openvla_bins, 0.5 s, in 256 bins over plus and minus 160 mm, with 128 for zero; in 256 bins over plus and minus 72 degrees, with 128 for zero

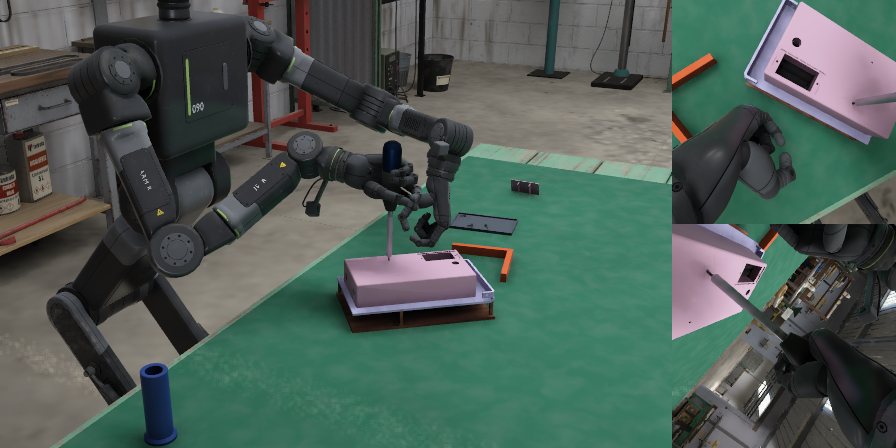R 129 -39 1446, 51 42 -75, 84 -5 54, 0, tips 17 49 122, 23 58 124, 6 52 124, -10 38 75, -22 36 73. L 142 25 1666, -77 61 19, -59 -79 15, 2, tips 18 -35 106, 18 -60 108, 7 -43 74, -10 -40 66, -21 -39 59. Base. Camera 719, -1 -93 -37

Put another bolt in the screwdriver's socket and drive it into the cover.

128 129 127 128 128 128 1 128 128 128 128 128 128 128 128 128 128 128 128 128 128 128 128 128 128 128 128 128 6 128 128 128 128 128 128 128 128 128 128 128 128 128 128 128 128 128 128
